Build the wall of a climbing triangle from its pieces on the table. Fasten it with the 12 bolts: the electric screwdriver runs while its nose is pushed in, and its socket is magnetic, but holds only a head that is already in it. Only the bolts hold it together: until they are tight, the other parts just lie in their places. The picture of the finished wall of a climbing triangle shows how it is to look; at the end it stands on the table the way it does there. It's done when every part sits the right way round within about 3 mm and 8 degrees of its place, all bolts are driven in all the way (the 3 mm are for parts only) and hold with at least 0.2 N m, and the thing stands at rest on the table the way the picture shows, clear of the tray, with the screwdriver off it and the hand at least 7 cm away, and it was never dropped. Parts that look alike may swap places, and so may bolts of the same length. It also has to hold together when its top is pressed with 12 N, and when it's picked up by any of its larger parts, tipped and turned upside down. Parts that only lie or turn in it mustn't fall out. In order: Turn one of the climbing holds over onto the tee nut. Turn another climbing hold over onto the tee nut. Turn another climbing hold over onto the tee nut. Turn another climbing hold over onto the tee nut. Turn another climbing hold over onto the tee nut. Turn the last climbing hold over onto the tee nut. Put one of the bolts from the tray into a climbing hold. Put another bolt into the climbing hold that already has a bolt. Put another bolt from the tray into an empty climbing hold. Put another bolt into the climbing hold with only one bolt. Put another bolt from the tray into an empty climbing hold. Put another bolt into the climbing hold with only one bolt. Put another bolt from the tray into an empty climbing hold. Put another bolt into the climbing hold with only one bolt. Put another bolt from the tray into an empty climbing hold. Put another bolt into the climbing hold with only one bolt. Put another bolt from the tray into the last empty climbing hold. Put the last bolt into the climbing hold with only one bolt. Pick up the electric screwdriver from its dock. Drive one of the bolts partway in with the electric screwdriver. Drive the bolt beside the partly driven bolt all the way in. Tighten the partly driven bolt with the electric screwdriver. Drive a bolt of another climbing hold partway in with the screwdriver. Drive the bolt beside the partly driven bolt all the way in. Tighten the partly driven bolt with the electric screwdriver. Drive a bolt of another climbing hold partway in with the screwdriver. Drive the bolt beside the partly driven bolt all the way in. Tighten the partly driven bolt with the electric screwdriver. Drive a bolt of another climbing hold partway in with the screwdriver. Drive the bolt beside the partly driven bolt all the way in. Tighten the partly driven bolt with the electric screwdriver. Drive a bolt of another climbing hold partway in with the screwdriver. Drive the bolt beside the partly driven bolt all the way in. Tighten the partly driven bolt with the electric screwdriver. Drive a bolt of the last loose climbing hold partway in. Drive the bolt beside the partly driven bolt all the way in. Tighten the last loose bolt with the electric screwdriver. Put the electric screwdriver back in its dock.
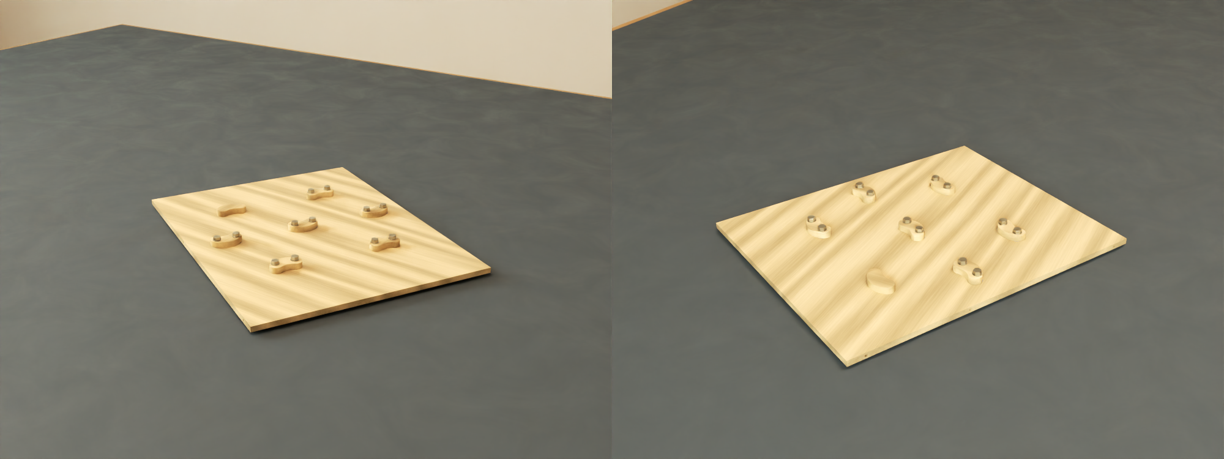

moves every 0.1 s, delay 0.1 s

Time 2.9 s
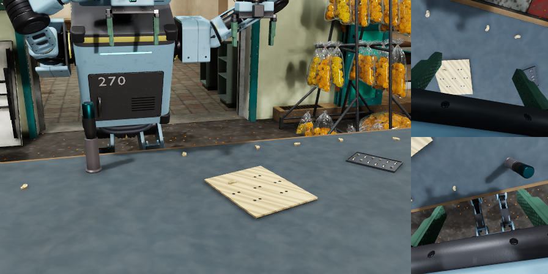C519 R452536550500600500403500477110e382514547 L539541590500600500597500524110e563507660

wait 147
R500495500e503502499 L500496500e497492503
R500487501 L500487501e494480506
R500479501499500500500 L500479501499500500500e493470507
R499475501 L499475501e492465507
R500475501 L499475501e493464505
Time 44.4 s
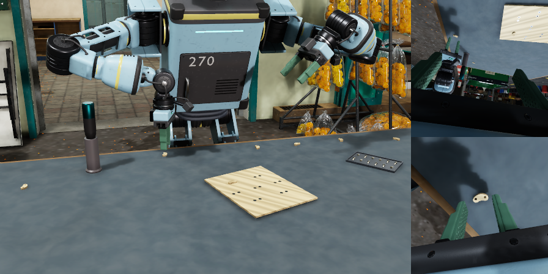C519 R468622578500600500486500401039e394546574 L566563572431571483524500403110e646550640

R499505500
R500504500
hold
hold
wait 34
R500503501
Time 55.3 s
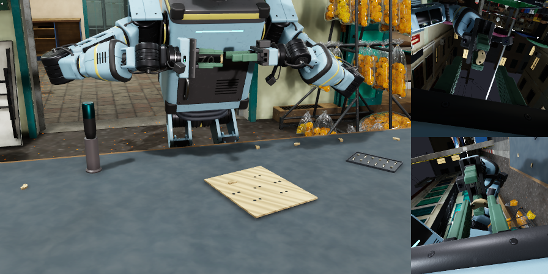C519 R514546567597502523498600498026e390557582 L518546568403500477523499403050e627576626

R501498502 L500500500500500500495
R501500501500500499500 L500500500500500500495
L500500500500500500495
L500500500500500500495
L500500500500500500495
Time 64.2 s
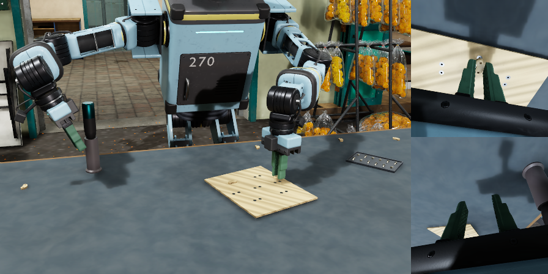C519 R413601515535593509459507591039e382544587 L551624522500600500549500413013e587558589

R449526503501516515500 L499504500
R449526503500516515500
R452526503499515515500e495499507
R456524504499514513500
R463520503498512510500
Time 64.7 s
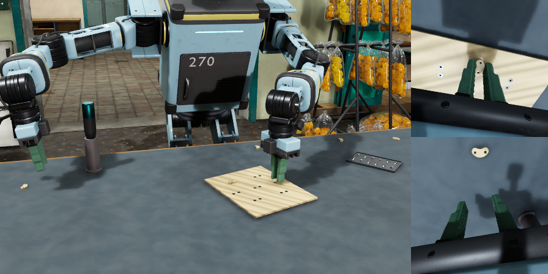C519 R386615517510599503486498599039e379545591 L551625522500600500549500413013e586558590

R474517503498508508500
R484513502499505505500
R492509500
R498507500500501501500
R501505500
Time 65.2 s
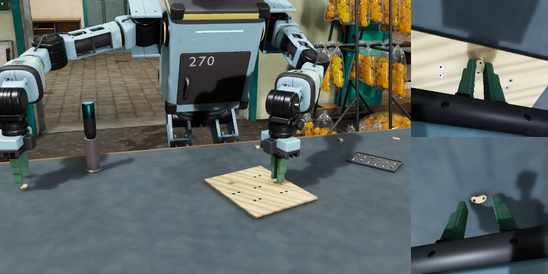C519 R375623518500600501498499600039e379546591 L551625522500600500549500413013e586558590

R501503500
hold
hold
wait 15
L500501500500500499500
L500502500499500498500
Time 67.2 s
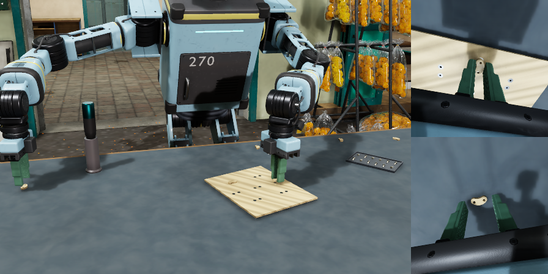C519 R376624518500600501498499600039e379547591 L551625522500600500549500413013e586558590

L500502500499500498500
L501502500
L500502500
L500502500
hold
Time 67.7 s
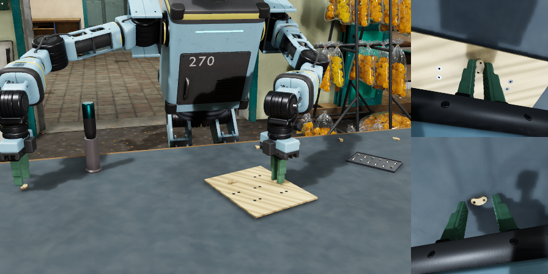C519 R376624518500600501498499600039e379547591 L551626522502600499549498413013e585558590

hold
hold
hold
hold
Le496511503
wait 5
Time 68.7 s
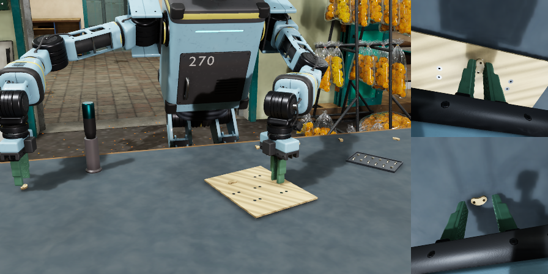C519 R376624518500600501498499600039e379547591 L551626522502600499549498413013e584561590

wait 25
L500502500500500500514
R501505499 L500502500500500500513
R502512499499501500500
R501513499
R500509500
hold
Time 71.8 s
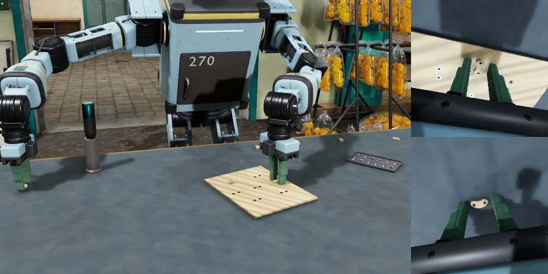C519 R376628518500600500499500600039e380548591 L551626522502600499549498413026e584561590

R500501500500500500495
hold
R500501500500500500495
hold
R500501500500500500495
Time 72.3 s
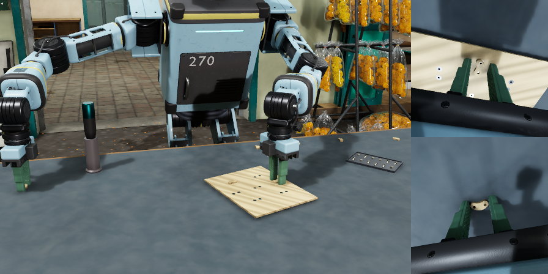C519 R376628518500600500499500600029e380549591 L551626522502600499549498413026e584561590

hold
R500501499500500500495
hold
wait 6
Re501518506 Le491520506
hold
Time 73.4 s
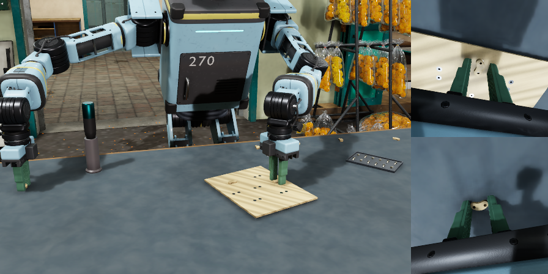C519 R376628517500600500499500600026e380551591 L551626521502600499549498413026e583564591

hold
hold
hold
hold
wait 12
R499498501 L500499500
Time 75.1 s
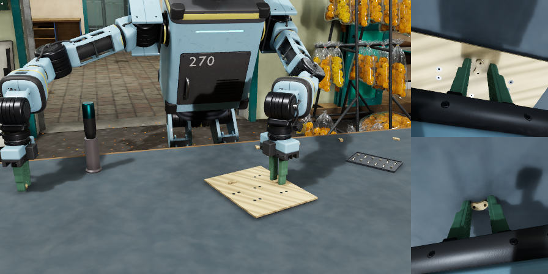C519 R376628517500600500499500600026e381553592 L551626522502600499549498413026e582566592

R499494501 L500495500
R500489500 L500491500
R501485499 L500488500
R504480501500499499500 L499485503499500503500
R509476503501497497500 L497482508498501507500
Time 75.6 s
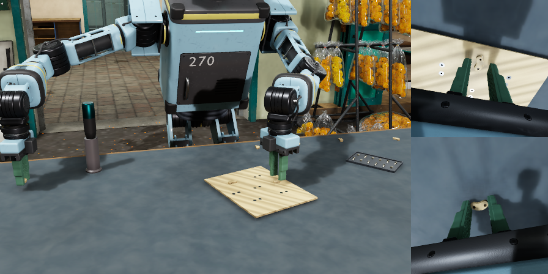C519 R377622518500600500498500600026e379550593 L551621522500600498549498413026e585565592

R516469506501495495500 L495479515497502513500
R524462509501492493500 L491474523495504520500
R529457512502490491500 L489470528493505524500
R534453512502489490500 L488466532492505528500
R536453511501488489500 L487464533491505530500e536523537
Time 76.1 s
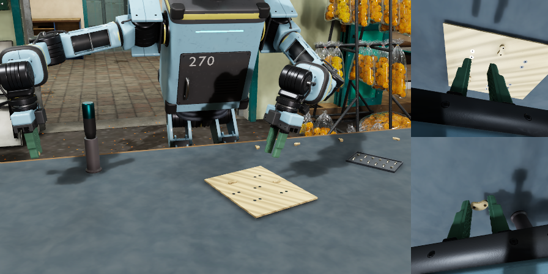C519 R388603522511599502485499599026e375545597 L547608533469594490543505410026e601572601

R536454513501488489500 L488462534490505530500
R536455514501488489500 L489461534490505530500
R535455513500489488500 L489461534489505530500
R535455512500489488500 L489461534489504530500
R535456512499488488500 L490460534489503530500
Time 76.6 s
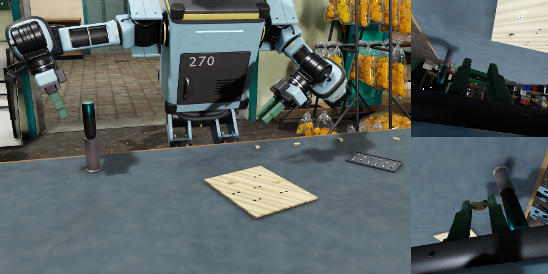C519 R409576529532594507462506593026e374539598 L540585554420556479530508405026e617588626

R536458512499488488500 L491459533488503529500
R536461512498489488500e503495493 L493460532488503528500
R536464512498489488500 L493464529489502526500
R536465512497490488500 L493472523492501521500
R537467513497490488500 L493480515494500515500
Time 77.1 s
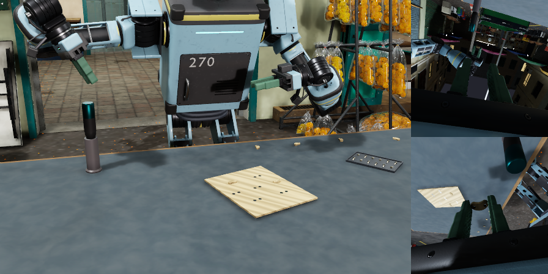C519 R429554536550586512446520582026e375538595 L536565570403509476524501403026e614600645

R536470514497490488500 L492489507497500508500
R536473514496490488500 L492495502499501504500
R535477513496491488500 L494499499
R535481512496491488500 L496500498
R536484512495491487500
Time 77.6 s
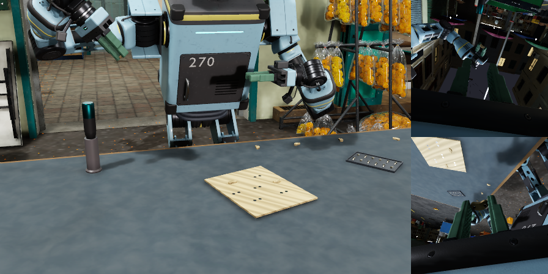C519 R449541543565574516439538569026e378539591 L533562572403500477524501403026e610603646

R536486512494492487500
R536489513494492487500e503503496
R535492513494492487500
R534494512494493487500
R533497512493493487500
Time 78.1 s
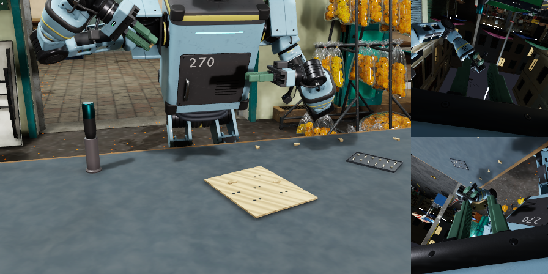C519 R467535549577561519441558555026e380541588 L533562571403500477523501403026e610603645

R534501512493493487500
R534503512493494488500
R535507512493494488500
R535510512492495487500
R535513512492495487500
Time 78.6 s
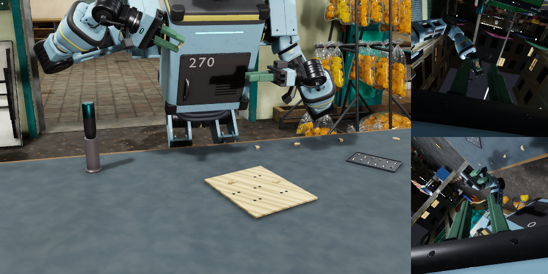C519 R488538556588542522452580538026e384550585 L533562571403500476524501403026e610603645

R534515512492496487500
R534516512492496487500
R534517512492497487500
R533520512492497487500
R533522513491497487500
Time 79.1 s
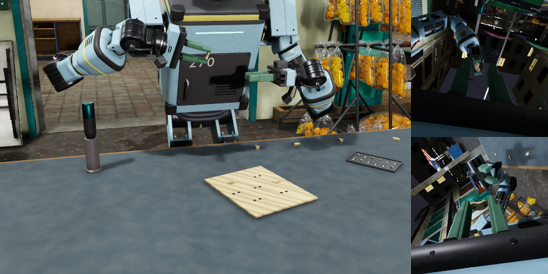C519 R507547563594524523472594521026e392565583 L533562571403500477524501403026e610603645

R534523513491498487500
R533523512491499487500
R532522511492499488500
R528520510493499490500e523527509
R522516508494500492500
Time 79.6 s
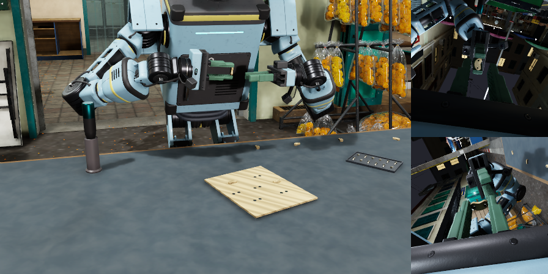C519 R524559569597505524494600504026e405583586 L533562571403500476524501403026e610603646

R515511506496500494500
R508508503498500497500
R503503501499500498500
L500500500
R500500500500500500500
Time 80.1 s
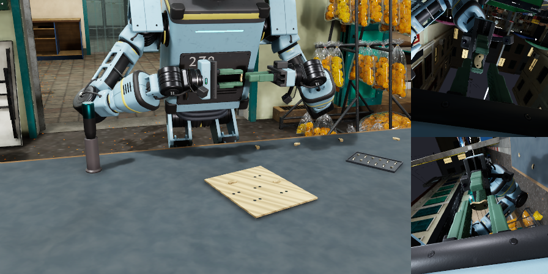C519 R529562571597500524500600500026e409588588 L533562571403500477523501403026e610602646

hold
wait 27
L499500500
L495500500499499500500
L491500499
L491500498500499501500
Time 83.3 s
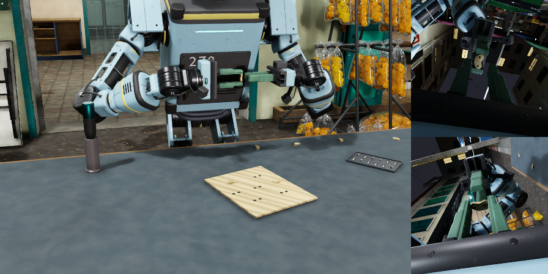C519 R529562571597500524500600500026e409588588 L532563571403500476524500403026e609603646

L492500498500499501500
L493500499
L495500500
L498500500
L499500500500500501496
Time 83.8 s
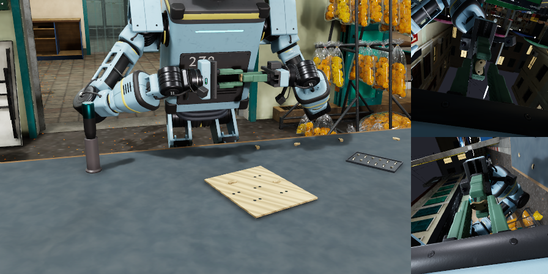C519 R529562571597500524500600500026e409588588 L528563571403499475525500403026e607604645

hold
L500500499500500500496
hold
L500500500500500500496
hold
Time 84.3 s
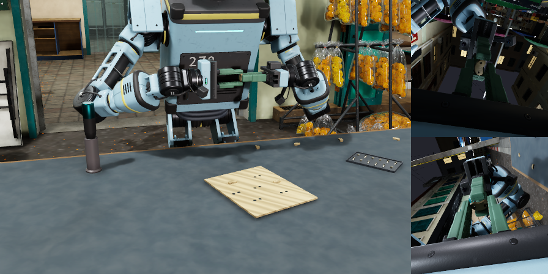C519 R529562571597500524500600500026e409588588 L528563571403499475525500403014e606604645

L500500500500500500496
hold
L500500500500500500497
L500500501500500500497
L500500501500500500497
L500500500500500500497
L500500500500500500497
L500500500500500500497
L500500500500500500497
L500500500500500500497
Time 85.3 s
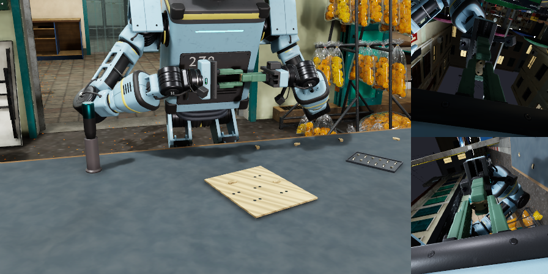C519 R529562571597500524500600500026e409588588 L528563571403499475525500403013e606604645

L500500500500500500497
L500500501500500500497
L500500501500500500497
L500500500500500500506
L500500500
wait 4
R500500500500500500515
R500500500500500500513
hold
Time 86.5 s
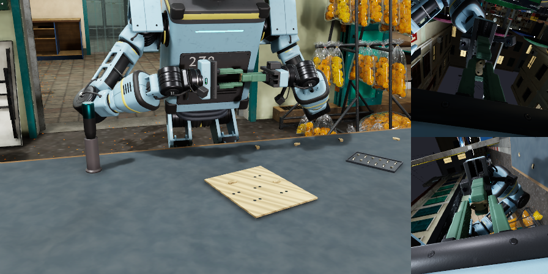C519 R529562571597500524500600500036e409588588 L528562571403499475525500403013e606604645

R498500499 L501500500
R495500499 L503500501
R491500498 L505500501
R488500497 L507500501
R486501496497500503500 L507505499501500496500
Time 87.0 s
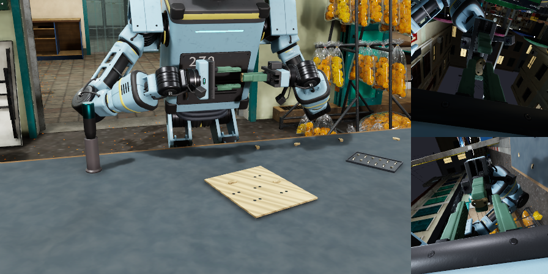C519 R527562570597500524500600500039e408588589 L529562571403499475525500403013e607604646

R484503494494500506500 L506511495503500492500
R480505492489499510500 L504518487507500486500
R476508489483498515500 L503525479510499478500
R471509486479497519500 L502532473512499473500
R467510486478495521500 L502537470513498470500
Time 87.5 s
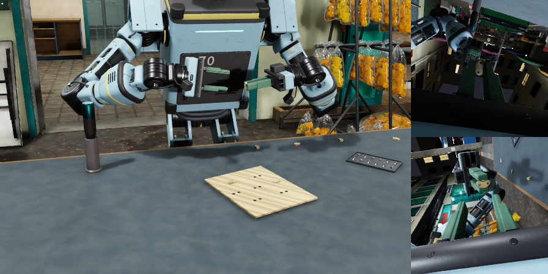C519 R516565566595519524485597483039e400579587 L532570566406521475526504404013e613597639

R466510486478493521500 L503539470514497469500
R466510484479491522500 L504539470513497468500
R465510484480490523500 L506540470512496468500
R466509485480489523500 L506541470512495468500
R465509486481487523500 L506542471512495469500
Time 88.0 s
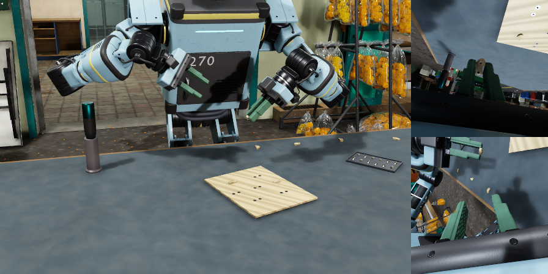C519 R498570558575563519455570444039e393563582 L533591549435574483535509407013e611582615

R463509486483486523500 L506542471511495469500
R463508485485485523500 L506540474509496470500
R463507485486484524500 L506536477507496474500
R464505485488484524500 L505530483505497480500
R466504486489484523500e505482491 L503523489503498486500
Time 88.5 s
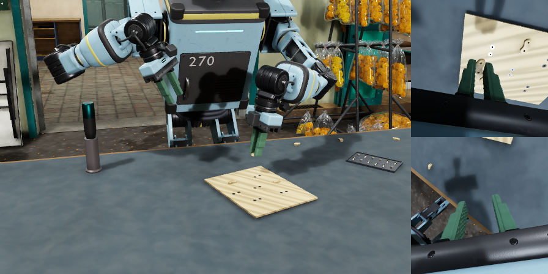C519 R475575549532594508455523413039e395552576 L537615533490599498548503412013e588569594

R471502488492486521500e502479493 L501517494502499492500
R476501491494489517500e500480495 L500513498
R485501494496493511500 L500510500
R493501497499496506500e500491498 L500510501
R497500498 L500506500
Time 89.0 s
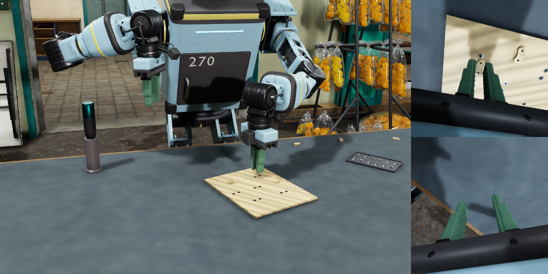C519 R463576544501600500471501404039e395543573 L538623531500600500549500413013e583569593

L500505500
L500504500
R501500500499500500500
hold
hold
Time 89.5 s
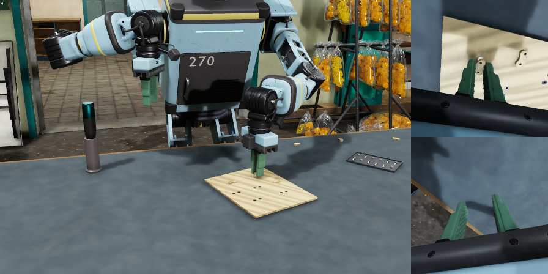C519 R462576544500600500472500404039e395543573 L538625531500600500549500413013e583570594

hold
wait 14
L500501500500500499500
L500503500500501498500
hold
L500502500
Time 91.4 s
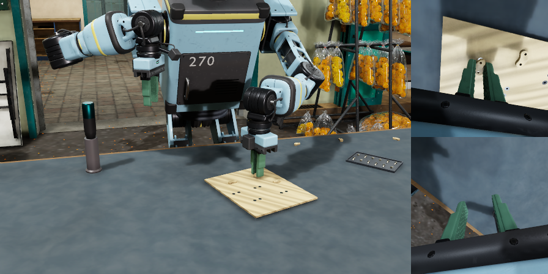C519 R462576544500600500472500404039e395543573 L538626531501600500549500413013e582570594

hold
L500502500
L500501500
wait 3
Le497507503
hold
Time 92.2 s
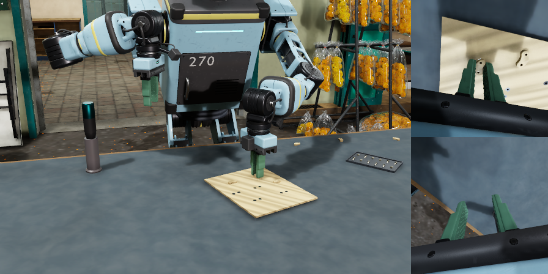C519 R462576544500600500472500404039e395543573 L538626531502600500548499413013e582571594

hold
hold
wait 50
L500501500500500500515
L500501500500500500513
hold
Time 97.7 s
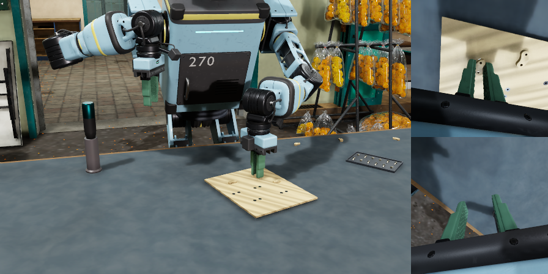C519 R462576544500600500472500404039e395543573 L538626531502600500548499413017e581571594

hold
hold
L500498500
L500495500
L501491500
L501488500
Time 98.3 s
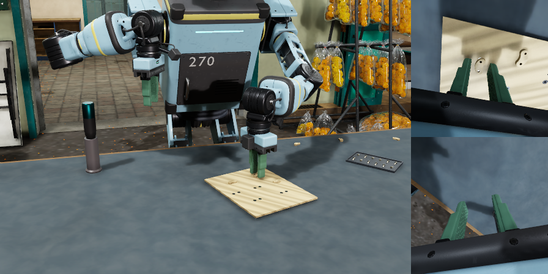C519 R462576544500600500472500404039e395543573 L538624531502600500548499413026e582571594

L500485500
L500482500
L500481500
L500482500
L499486501
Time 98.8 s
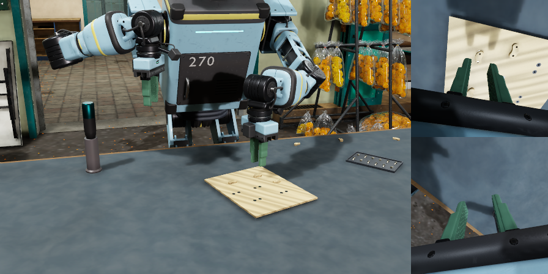C519 R462576544500600500472500404039e395543573 L538615531502600500548499413026e583568593

L500491500
L500496500
hold
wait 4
B500502500
B501506500
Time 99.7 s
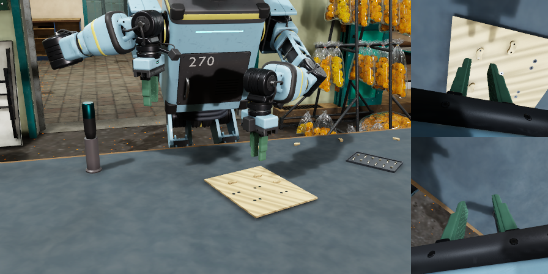C519 R462576544500600500472500404039e395543573 L538612531502600500548499413026e584567592

B501511500
B502516500
B503521500
B503525500
B503528500
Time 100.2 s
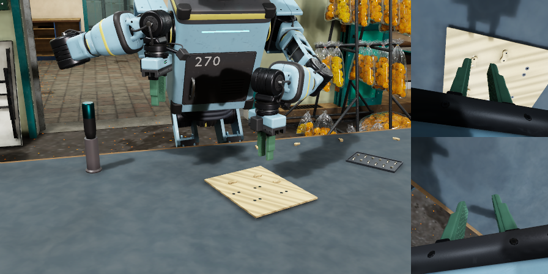C519 R470576545500600500472500404039e405543575 L546612532502600500548499413026e593567593

B504531500
B504533500
B504535500
B504536500
B504537500
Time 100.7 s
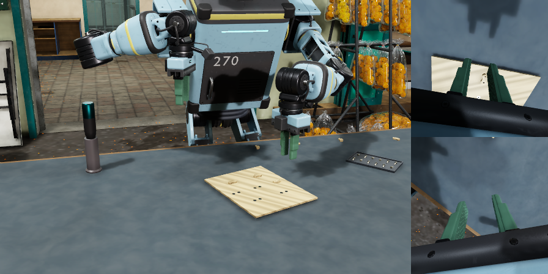C519 R488576547500600500472500404039e423543577 L564613534502600500548499413026e612567596

B505536501
B505535501
R499500500 B504533500
B503531500
B503528500
